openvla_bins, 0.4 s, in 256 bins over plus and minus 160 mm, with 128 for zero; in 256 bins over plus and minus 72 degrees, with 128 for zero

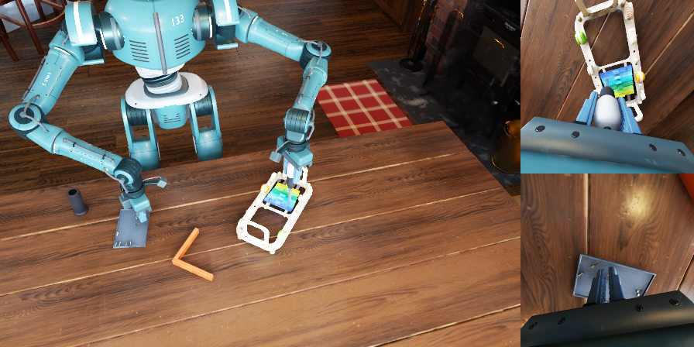R -374 136 1301, -2 69 72, 55 61 -57, 7. L 96 3 1245, -2 69 72, -55 -61 57, 34. Base. Camera 1074, 2 -69 -72

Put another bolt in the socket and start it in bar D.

128 128 128 128 128 128 20 130 129 127 128 128 128 0 128 128 128
